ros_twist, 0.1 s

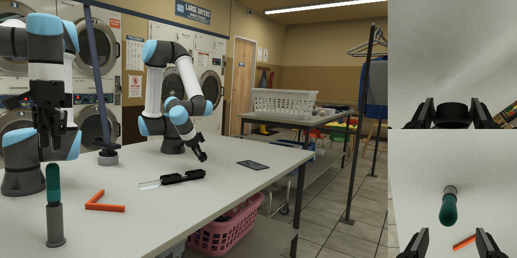R 491 -520 1032, 0 0 -100, -100 1 0, 56. L 402 232 839, -3 65 -76, -76 48 43, 45. Camera 1199 -854 1196, -60 78 -17, 79 62 4

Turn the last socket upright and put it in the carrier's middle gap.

right_twist: {linear: {x: 0.000, y: 0.000, z: 0.000}, angular: {x: 0.00, y: 0.00, z: 0.00}}
right_gripper: {position: 0.056}
left_twist: {linear: {x: 0.041, y: -0.227, z: 0.003}, angular: {x: -0.11, y: -0.64, z: 0.28}}
left_gripper: {position: 0.037}
